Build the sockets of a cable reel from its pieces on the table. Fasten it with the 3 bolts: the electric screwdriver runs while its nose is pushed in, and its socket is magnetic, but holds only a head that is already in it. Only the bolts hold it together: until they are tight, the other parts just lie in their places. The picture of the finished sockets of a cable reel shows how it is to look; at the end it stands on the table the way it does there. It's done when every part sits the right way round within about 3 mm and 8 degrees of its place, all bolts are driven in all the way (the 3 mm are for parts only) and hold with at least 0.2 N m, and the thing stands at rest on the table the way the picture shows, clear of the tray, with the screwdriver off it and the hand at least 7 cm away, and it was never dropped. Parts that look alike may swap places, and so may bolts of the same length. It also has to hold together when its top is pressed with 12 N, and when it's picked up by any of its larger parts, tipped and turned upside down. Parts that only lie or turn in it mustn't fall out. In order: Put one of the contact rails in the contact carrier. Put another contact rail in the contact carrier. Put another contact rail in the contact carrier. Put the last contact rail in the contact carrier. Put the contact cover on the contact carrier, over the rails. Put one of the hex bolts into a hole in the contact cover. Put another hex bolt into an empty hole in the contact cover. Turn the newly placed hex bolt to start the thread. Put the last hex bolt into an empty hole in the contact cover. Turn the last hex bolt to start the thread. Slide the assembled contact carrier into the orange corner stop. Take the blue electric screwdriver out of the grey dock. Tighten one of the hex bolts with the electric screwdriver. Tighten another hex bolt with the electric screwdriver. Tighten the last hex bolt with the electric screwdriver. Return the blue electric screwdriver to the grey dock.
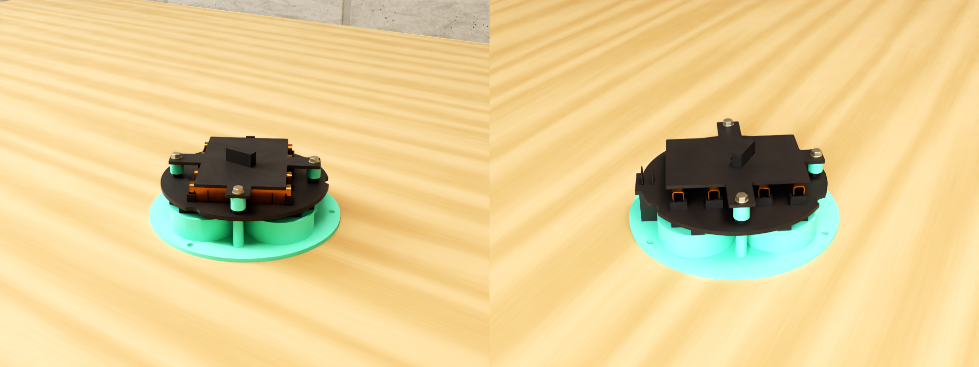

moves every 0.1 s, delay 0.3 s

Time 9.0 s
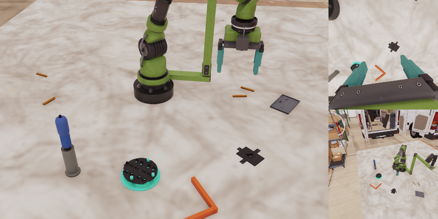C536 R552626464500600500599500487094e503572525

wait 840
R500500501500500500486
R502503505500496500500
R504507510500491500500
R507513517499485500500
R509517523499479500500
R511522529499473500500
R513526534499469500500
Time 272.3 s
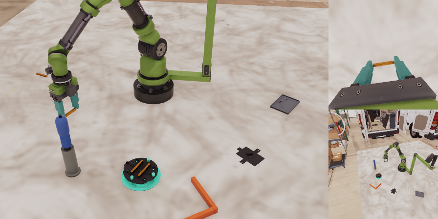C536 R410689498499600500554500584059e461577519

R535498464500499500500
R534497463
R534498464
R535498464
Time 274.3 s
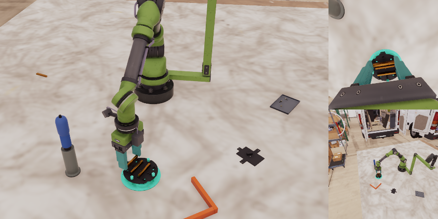C536 R471688434500600500552500585059e489587496

hold
hold
hold
hold
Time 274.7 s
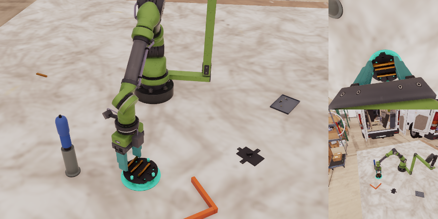C536 R471689434500600500552500585059e489587495

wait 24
R500501500
R500502500
R500503500
hold
R500502500
R500503500
hold
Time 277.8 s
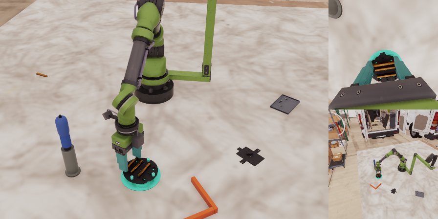C536 R471690434500600500552500585059e489587495

hold
R500503501501500500500
hold
hold
Re487500500
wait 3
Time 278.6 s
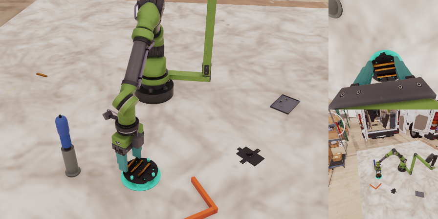C536 R471690434500600499552501585059e489587495

hold
hold
hold
hold
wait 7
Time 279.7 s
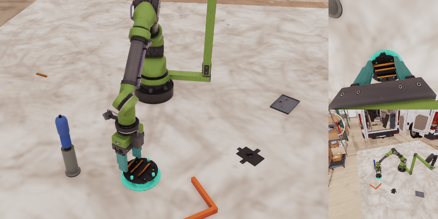C536 R471690434500600499552501585059e486587495

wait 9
R500500501
R501499501
hold
R501500500
R500502501
R500503501
R500503500
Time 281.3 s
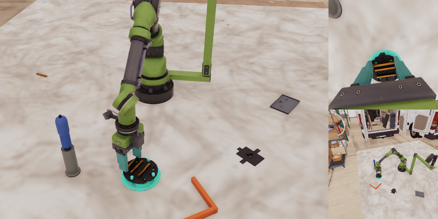C536 R472690434500600500552500585059e486587495

R500504500
hold
hold
hold
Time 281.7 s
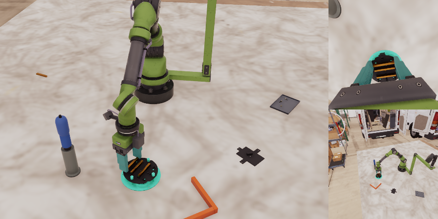C536 R472691434500600500552500585059e486587495

hold
Re492499502
hold
hold
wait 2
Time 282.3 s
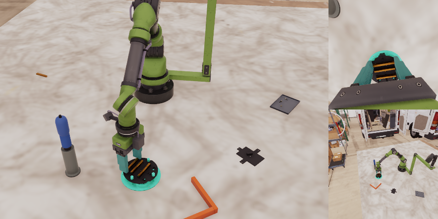C536 R472691434500600500552500585059e484587495

hold
hold
hold
hold
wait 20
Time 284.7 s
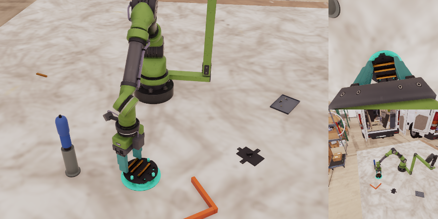C536 R472691434500600500552500585059e484587495

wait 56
R500500500500500500514
R500500500500500500506
hold
hold
hold
hold
hold
hold
hold
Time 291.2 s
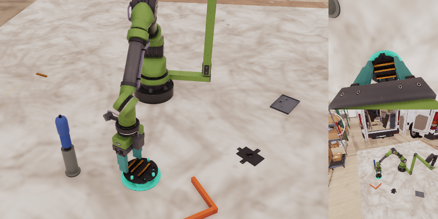C536 R472691434500600500552500585059e484587495

hold
R500497500
R500491501
R496488505500505500514
R488490515500514500500
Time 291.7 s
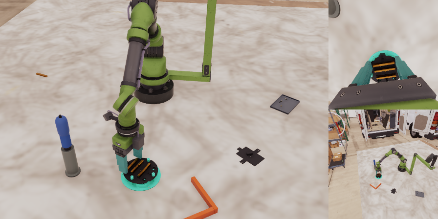C536 R472691434500600500552500585065e484587495

R479495526500523500500
R473499533499530499500
R470501537499534499500
R468501539500535500500
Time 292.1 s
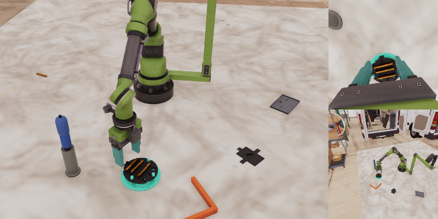C536 R468687438500600500563501577065e483584498

R468501539500535500500
R468501539500536500500
R468501539499536500500
R468501539499536500500
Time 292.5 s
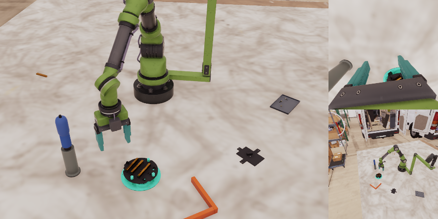C536 R455687454500600498593501538079e481579506

R468501540500536500500
R468501540500535500500
R468500540500535500500
R468500540500536501500
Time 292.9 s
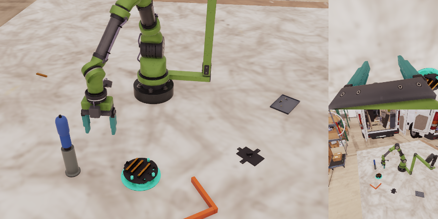C536 R442688471499600497599500485079e479575513

R468501539500536501500
R469501539499536501500
R468501540500536501500
R468501540500535501500e489504495
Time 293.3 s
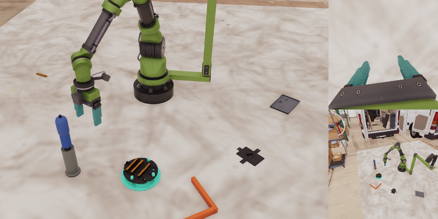C536 R428688488497600497577500436079e476574517

R468501540500535501500
R468501540500536501500
R467501540500536501500
R467501540500536501500
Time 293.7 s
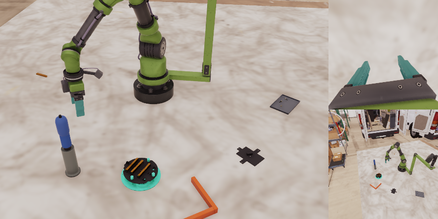C536 R415688505495600498534500406079e471575518

R468500540500536501500
R468501540501535501500
R468501540501535501500
R469501540501536501500
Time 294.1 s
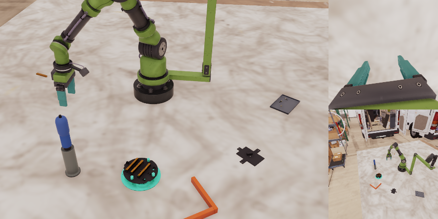C536 R402689521494600501488500401079e463579514

R469501539501536501500
R468501539501535501500
R468501540501535501500
R469501540501536501500
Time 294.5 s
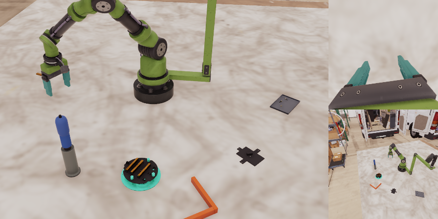C536 R387689540495600505433501425079e450586511

R468501540501536501500e465533508
R468501540501535501500
R468501540501535501500
R469501539501534501500
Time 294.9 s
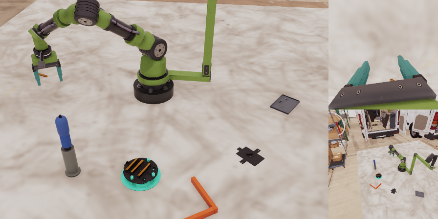C536 R374690557498600509405501470079e436598512

R472502535501531500500
R476502530501527500500e477532527
R483505521501519501500e484530518
R491509510500510501500
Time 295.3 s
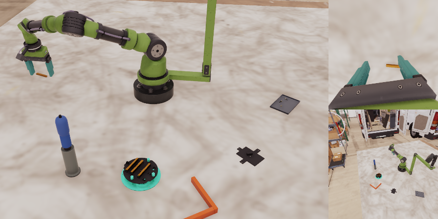C536 R362690572502599510401501515079e421612521

R496509503e496513501
R499505500
R500502500
hold
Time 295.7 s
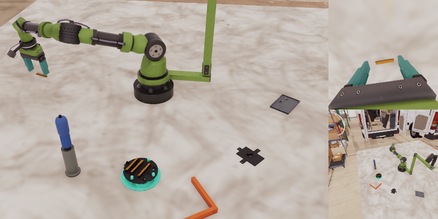C536 R355693581505599509410501544079e414624530

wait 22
R500500500500500500494
R500503500
R499507501
R500508501500501500504
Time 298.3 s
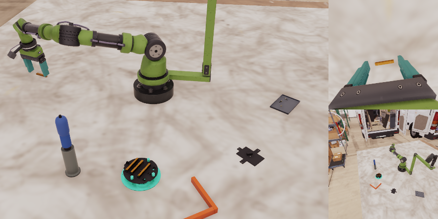C536 R355694581505599509410500543079e413626529

R500507500
R500506500
R499504500
R500503500e499505498
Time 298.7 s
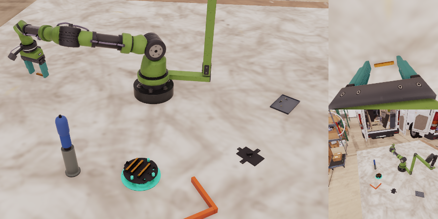C536 R355696581505599509410500544073e413627529

R500502500
R500502500
R500502499
R500502499
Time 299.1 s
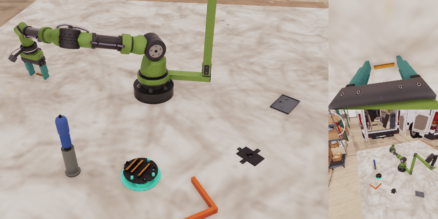C536 R354698581505599509410500544073e413628529

R500501500
hold
R500500500500500500460
R500500500500500500460
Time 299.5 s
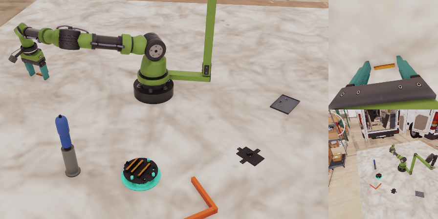C536 R354699581505599509410500544073e412629529

R500500500500500500460
hold
R500500500500500500460
R500500500500500500490
R500500500500500500490
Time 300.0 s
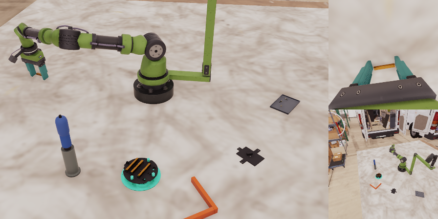C536 R354699581505599509410500544059e412629529

R500500500500500500490
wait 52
R500498500
R501492499
R504487496497500501500
R510485488491500504500
R517487479485500507500
R524491470479500510500
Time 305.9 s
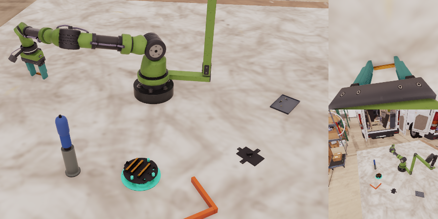C536 R355697581505599509410500544059e413628529

R530495464475500512500e517465493
R532496462473500513500e515472495
R532496461472499513500e511481498
R532495461472499513500e508485503
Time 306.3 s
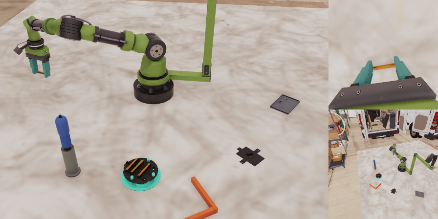C536 R361692573495599489410500544059e418616526

R532495462472500513500e504490505
R532495462471500512500e499497507
R531495463472499512500e495502510
R529496465474499512500e494503514
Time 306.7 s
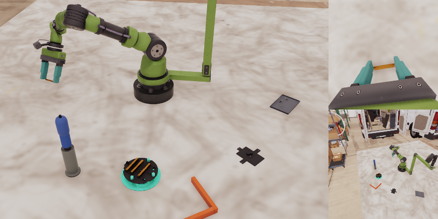C536 R375690556476584452410499543059e423606524

R525498471478500511500e492506516
R518504479483500508500e489515509
R511509487489500504500e487522502
R505510494495500502500
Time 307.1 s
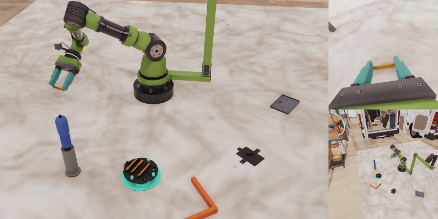C536 R388688540463554424410500543059e422606527

R502509499e494513498
R500506500
R500505500e498508496
hold
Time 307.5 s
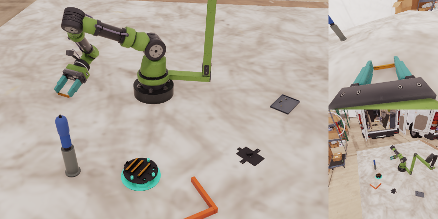C536 R394691534459537416410500544059e418612530

hold
hold
hold
hold
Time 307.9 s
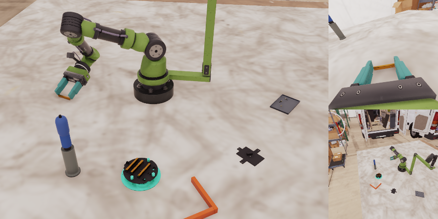C536 R394693534459537416410500544059e417616528

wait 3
R500501500
R501502500
R501502500
R500502500
hold
R500502500
R500502500
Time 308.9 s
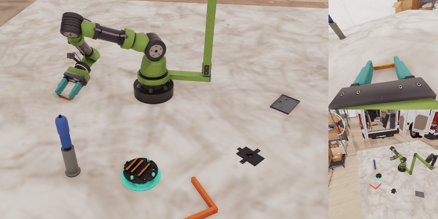C536 R394694534459537416410500544059e417616529

R500502500
R500502500
R500500500
hold
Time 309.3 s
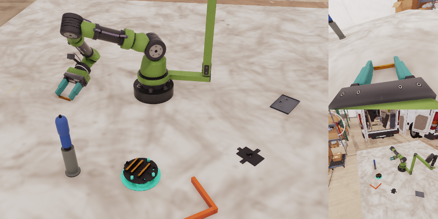C536 R394694534459537416410500544059e416616529

hold
hold
hold
hold
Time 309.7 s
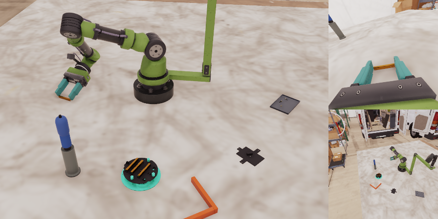C536 R394694534459537416410500544059e416616529

R500500500500500500519
hold
hold
hold
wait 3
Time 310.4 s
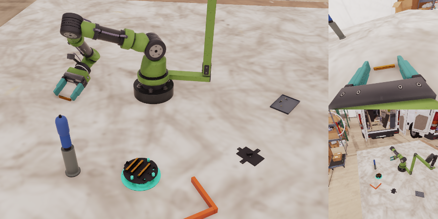C536 R394694534459537416410500544078e416616529

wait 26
R500500500502500499500
R500499500506500497500
R500499500511500494500
R501499500517500492500
R501500500521500490500
R500501500525500488500e529530437
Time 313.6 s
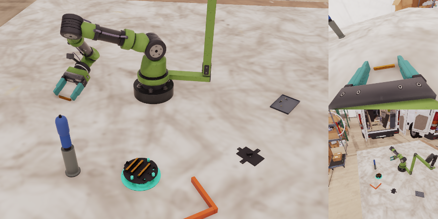C536 R394694534460541418410500544078e417616525

R500502500527500487500
R500502500527500487500
R499503500527500487500e532546461
R499503500527500487500
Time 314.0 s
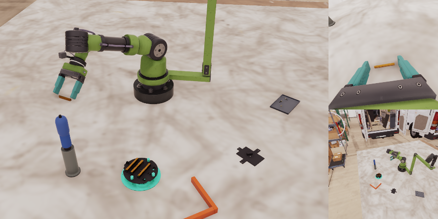C536 R394694534469569434410501544078e427623502

R500503500526500487500
R500502501524500488500
R500503501520500491500
R500504500514500494500
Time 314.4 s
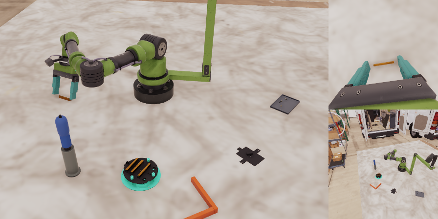C536 R394695534483591463410500543078e440642485

R500504500508500496500e506516499
R500504500504500498500
R500503500501500499460
R500501500500500500460
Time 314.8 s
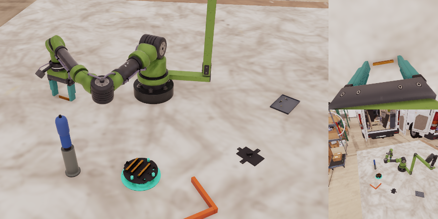C536 R394696535498600497410500544078e447653480

R500500500499500500460
hold
R500500500500500500500
R500500500500500500460
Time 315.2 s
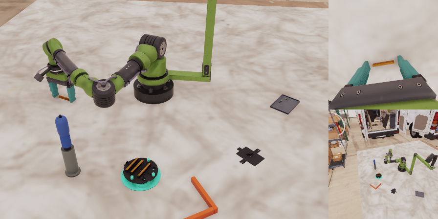C536 R394697535501600501410500544078e448656480

R500500500500500500490
R500500500500500500490
R500500500500500500490
hold
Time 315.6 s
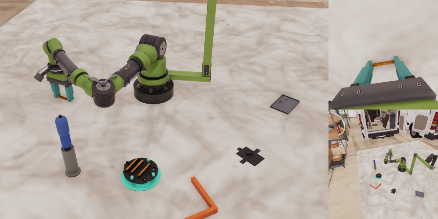C536 R394697535501600500410500544059e447656481

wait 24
R500499500
R501494500
R502488498
R507485491500497500500
R514485483500493500500
R522490473500489500500
R528495466500487500500
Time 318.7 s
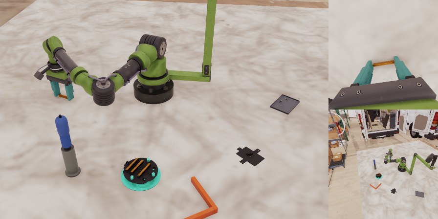C536 R395695534500600500410500544059e448653480

R531498463500486500500e548500484
R532498463500486499500
R533498462500486499500
R533499461500485499500
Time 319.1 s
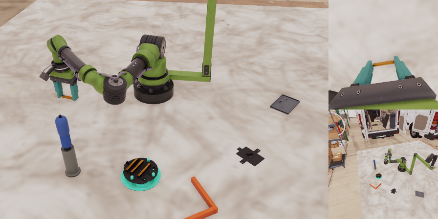C536 R403690524500600500405500530059e461649474

R533499461500485499500
R533498462500486499500e550502502
R533498462500486500500
R532498462499485500500
